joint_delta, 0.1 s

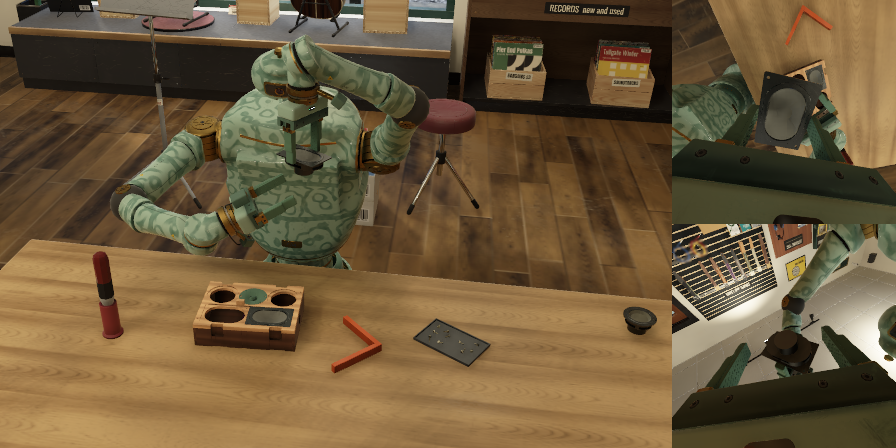R joints 96 24 -77 88 -4 62 64, 502 67 329, -39 83 41, -91 -42 0, 100. L joints 153 20 -89 73 -118 155 56, 485 106 418, -1 -1 -100, 87 -50 0, 68. Torso joints 156. Base. Camera 1924 413 1089, -85 -14 -50, -17 99 1

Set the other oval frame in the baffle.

L501501499500504495693490 B500500500
